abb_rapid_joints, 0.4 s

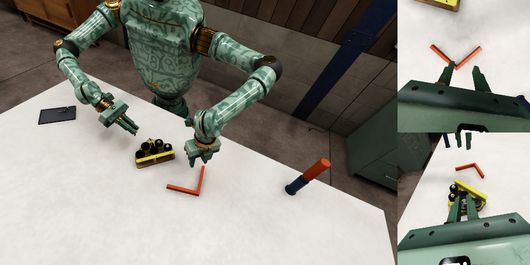R joints 79 15 -84 84 -83 42 -64, 497 145 130, -5 87 -49, 99 12 10, 14. L joints 125 67 -126 95 -108 89 -133, 497 435 132, 0 0 -100, -76 65 0, 43. Torso joints 252. Base. Camera 852 522 711, -63 -19 -75, -44 89 14
T_ROB_R: MoveAbsJ [78.8,14.9,-84.1,84.4,-83.4,41.6,-63.7], vmax, fine, tool0;
T_ROB_R: g_MoveTo 13.5;
T_ROB_L: MoveAbsJ [125.0,67.2,-126.4,94.7,-108.2,89.3,-133.3], vmax, fine, tool0;
T_ROB_L: g_MoveTo 42.9;
Set_torso [252.4];
Set_base [0.0,0.0,0.0];

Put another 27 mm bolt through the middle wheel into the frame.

T_ROB_R: MoveAbsJ [66.4,1.8,-75.1,67.7,-74.1,41.5,-82.8], vmax, fine, tool0;
T_ROB_R: g_MoveTo 0.0;
T_ROB_L: MoveAbsJ [125.0,67.2,-126.3,94.8,-108.2,89.2,-133.3], vmax, fine, tool0;
